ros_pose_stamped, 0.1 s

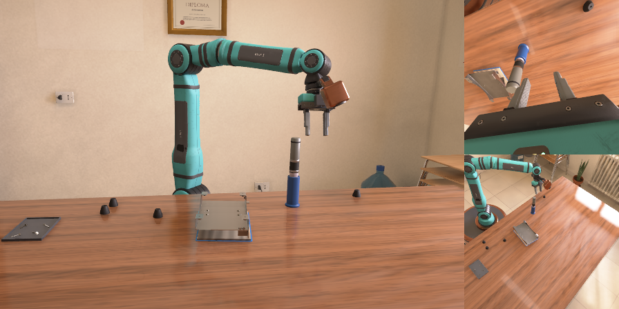R 609 147 240, 23 -15 -96, 52 86 -1, 48. Base. Camera 1427 -802 418, -78 58 -21, 59 80 2
pose: {position: {x: 0.6086, y: 0.1471, z: 0.2396}, orientation: {x: 0.265, y: 0.954, z: -0.043, w: 0.130}}
gripper: {position: 0.0482}
base: {forward: 0.0000, left: 0.0000, turn_left: 0.000}

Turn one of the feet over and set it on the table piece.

pose: {position: {x: 0.6228, y: 0.1990, z: 0.2087}, orientation: {x: 0.397, y: 0.888, z: -0.099, w: 0.208}}
gripper: {position: 0.0402}
base: {forward: 0.0000, left: 0.0002, turn_left: 0.000}
